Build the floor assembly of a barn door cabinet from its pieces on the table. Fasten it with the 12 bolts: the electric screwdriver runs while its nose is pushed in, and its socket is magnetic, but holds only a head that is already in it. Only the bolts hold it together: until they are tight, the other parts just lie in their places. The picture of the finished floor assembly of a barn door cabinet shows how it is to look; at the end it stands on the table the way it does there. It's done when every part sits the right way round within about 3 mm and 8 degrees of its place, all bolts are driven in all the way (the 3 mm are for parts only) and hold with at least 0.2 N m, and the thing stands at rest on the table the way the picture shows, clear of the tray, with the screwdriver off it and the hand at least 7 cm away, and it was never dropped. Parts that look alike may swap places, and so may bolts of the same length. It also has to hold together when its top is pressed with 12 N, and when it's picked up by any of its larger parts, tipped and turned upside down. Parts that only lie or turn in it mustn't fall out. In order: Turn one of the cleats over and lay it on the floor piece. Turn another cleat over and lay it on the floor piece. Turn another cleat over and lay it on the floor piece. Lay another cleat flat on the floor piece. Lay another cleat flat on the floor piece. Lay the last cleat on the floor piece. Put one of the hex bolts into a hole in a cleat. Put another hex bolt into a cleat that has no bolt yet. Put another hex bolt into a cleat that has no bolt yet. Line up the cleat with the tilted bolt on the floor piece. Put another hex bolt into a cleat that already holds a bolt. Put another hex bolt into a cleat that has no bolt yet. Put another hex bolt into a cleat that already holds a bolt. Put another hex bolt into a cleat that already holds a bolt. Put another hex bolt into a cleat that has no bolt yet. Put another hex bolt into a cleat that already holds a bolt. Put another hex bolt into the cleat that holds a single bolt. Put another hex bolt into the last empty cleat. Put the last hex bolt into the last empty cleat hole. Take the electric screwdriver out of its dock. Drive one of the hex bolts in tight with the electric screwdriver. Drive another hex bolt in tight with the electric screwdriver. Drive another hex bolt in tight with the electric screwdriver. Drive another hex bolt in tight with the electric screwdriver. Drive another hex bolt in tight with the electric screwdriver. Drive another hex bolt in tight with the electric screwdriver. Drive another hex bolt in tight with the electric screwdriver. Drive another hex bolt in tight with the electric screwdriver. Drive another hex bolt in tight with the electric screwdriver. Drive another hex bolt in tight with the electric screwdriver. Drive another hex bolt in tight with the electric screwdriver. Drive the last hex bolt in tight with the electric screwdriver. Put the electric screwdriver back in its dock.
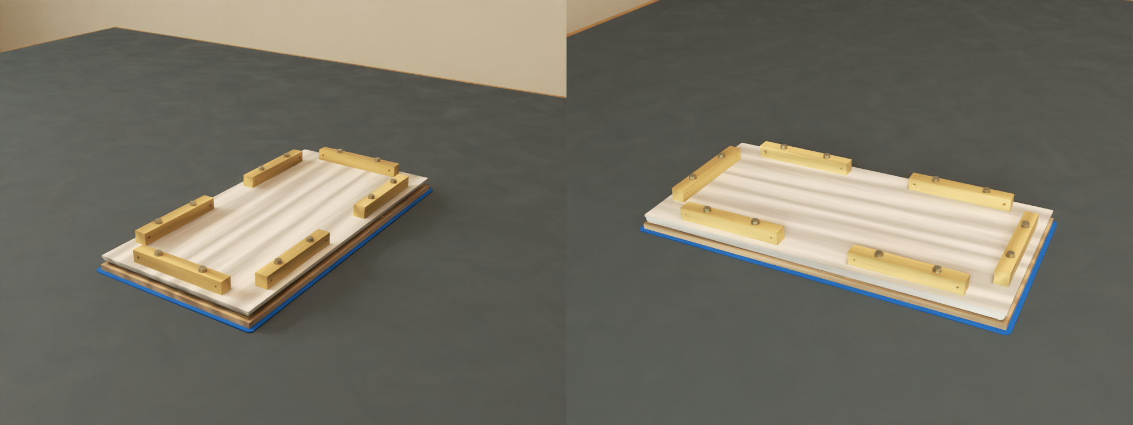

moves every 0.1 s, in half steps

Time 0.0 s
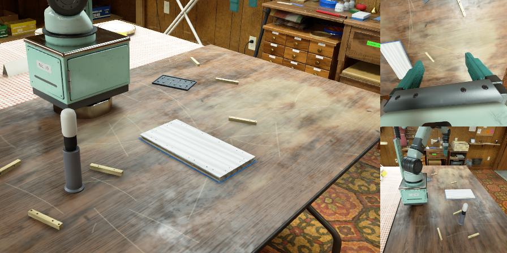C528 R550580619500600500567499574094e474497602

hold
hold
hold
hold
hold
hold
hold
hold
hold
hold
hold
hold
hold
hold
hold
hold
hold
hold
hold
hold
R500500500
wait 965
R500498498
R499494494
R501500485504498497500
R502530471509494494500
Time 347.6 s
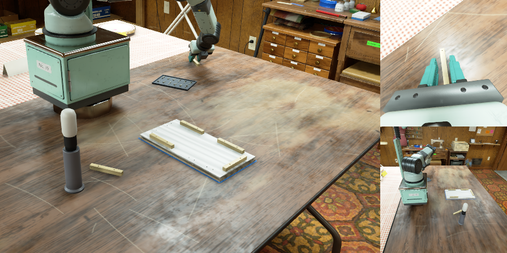C528 R516658719477571567594500533028e498562628

R500502500
R500502500500502500472
hold
R500500500500500500500
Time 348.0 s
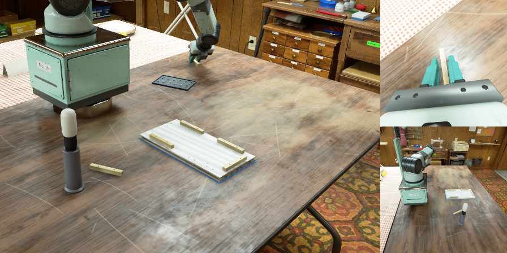C528 R516659719477571567595500532017e498562628

hold
hold
hold
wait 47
R498488498
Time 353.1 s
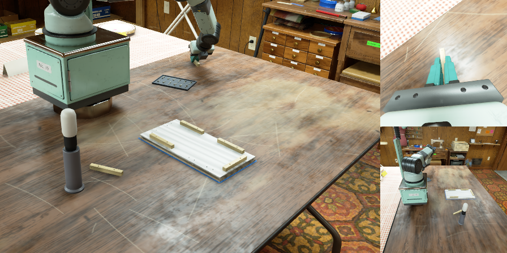C528 R516659719477571567595500533011e498562628

R498468498
R502450489498498492500
R505438475499492484500
R510440455497488476500
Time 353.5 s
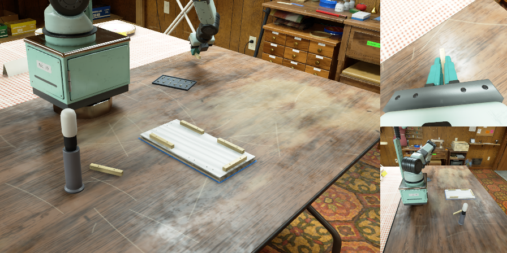C528 R516648715480573566593493536011e498552625

R512450438496486470500
R512464426495484466500
R513476422493484467500
R514486418493482465500
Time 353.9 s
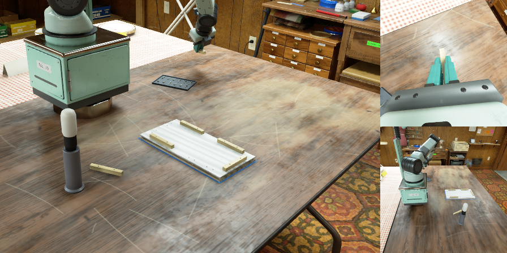C528 R519641700492578562585473546011e498537615

R514494416491482467500
R516502413491482467500
R516504415491482467500
R516504417489482467500
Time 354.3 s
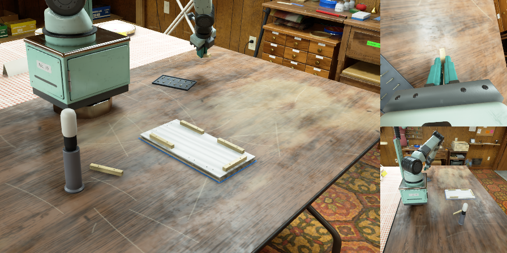C528 R522641682504582557569457558011e499530603

R516504417488482468500
R518504417488482468500
R519504419488482470500
R517504419488482470500
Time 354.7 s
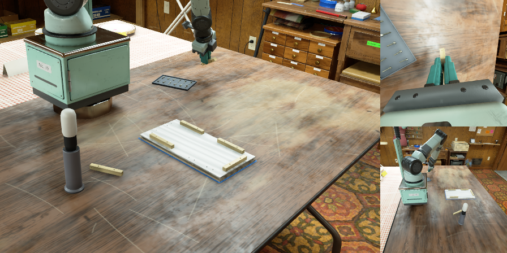C528 R526642665516585551549449570011e498526593

R516506413486482468500
R516506413486482468500
R517504413484480471500
R519504411482480471500e488482472
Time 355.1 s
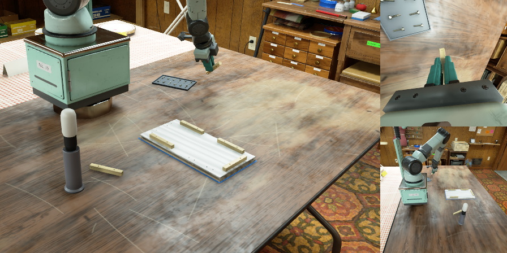C528 R530643646528585545527448581011e496523584

R519504411482482471500
R519504411482482471500
R519504413482482471500
R521502412480482471500
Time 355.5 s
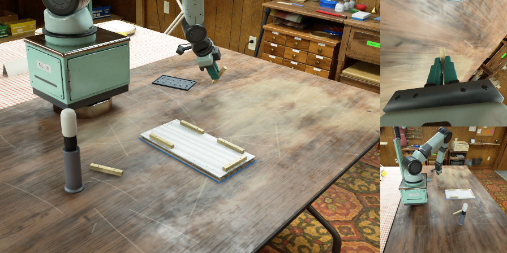C528 R533644630539583539508455589011e494520578

R521500412480482471500
R521500412478482474500
R521500412478484474500
R519502413477484474500e498500488
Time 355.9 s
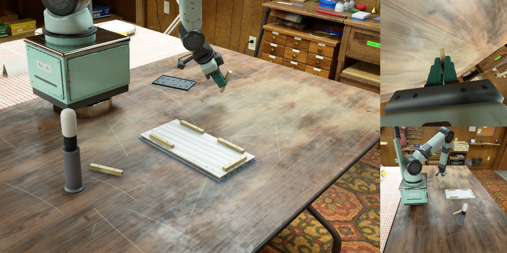C528 R538643612551580533488469594011e492519573

R516504413477484474500
R514508416477484474500
R515514420477486476500
R516518426477488478500
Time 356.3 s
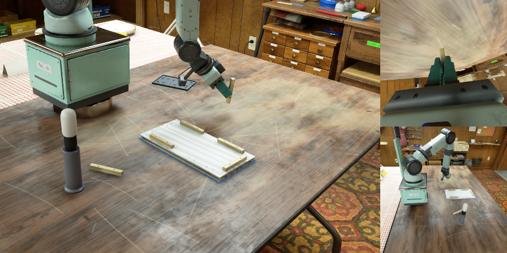C528 R541645594562574526473489596011e493521569

R517522433482490483500
R513526451488494490500
R507528472495498495500
R500522490
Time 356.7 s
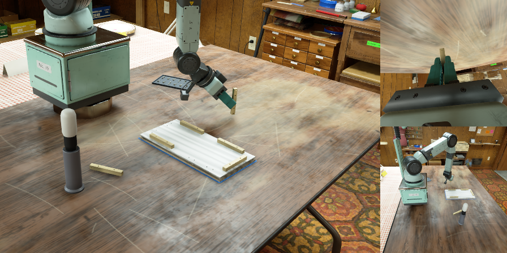C528 R544651584567571523468500595011e495527566

R500512498
hold
hold
hold
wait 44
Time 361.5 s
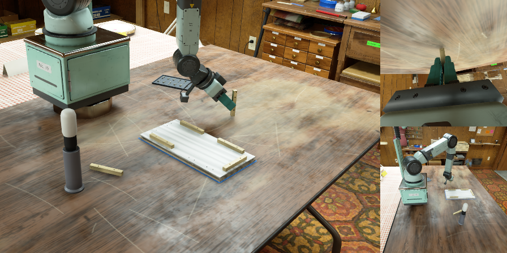C528 R544652584567571523468500595011e496529565

R500504500
R502506502
R502506502
R500504500
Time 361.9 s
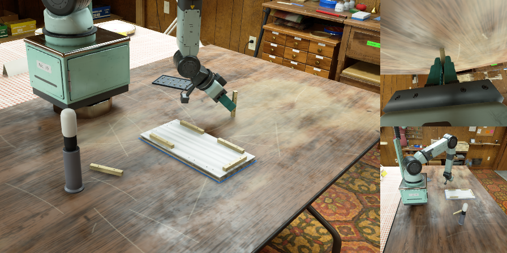C528 R544653584567571523468500595011e496530566

hold
R500504498
R500504498
R500504498
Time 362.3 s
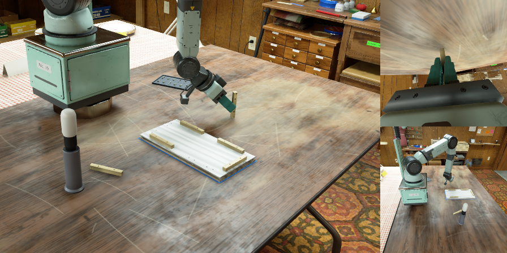C528 R544653584567571523468500595011e497530565

R500500500
hold
hold
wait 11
R500500500500500500525
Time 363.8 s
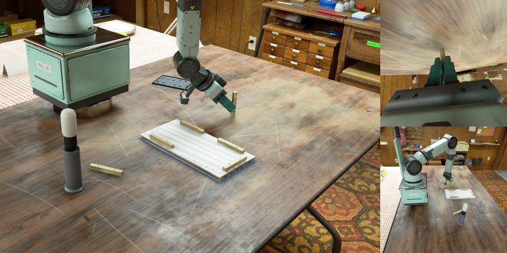C528 R544653584567571523468500595011e497530565

hold
hold
hold
R500500500500502500500
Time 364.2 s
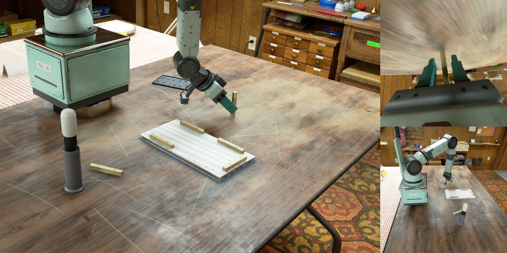C528 R544653584567571523468500595036e497530565

R500500500500512500500
R500500500500522500500
R500500502500530500500
R500500502500536500500
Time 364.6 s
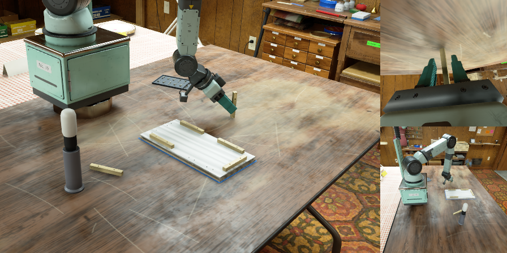C528 R544653584569571514481500598036e498530570

R498500502500540500500
R498500502500540500500
R500500502500540500500
R500500502498540500500
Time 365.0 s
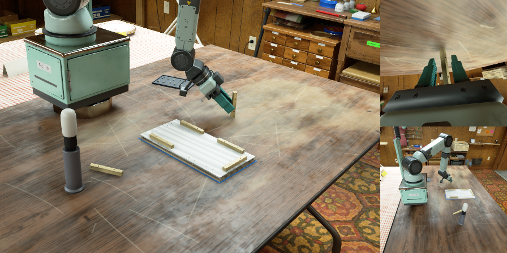C528 R544653584570571494509499600036e499530581

R501498504498540500500
R501498504498540500500
R501498504500540500500
R501500504500540500500
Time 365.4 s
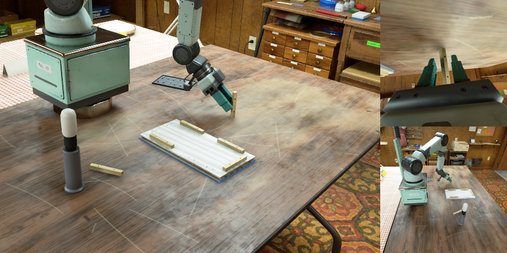C528 R544653585566571474537500593036e500530593

R502500502500540500500
R502502502500540500500
R502502502500540500500
R502502502498540500500
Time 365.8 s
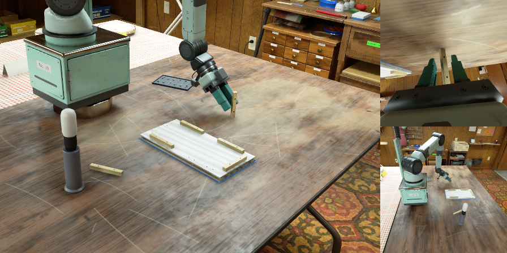C528 R544653585556571457562499578036e499531602

R502500502498538500500
R502498500500540500500
R502498502500540500500
R502500500500540500500
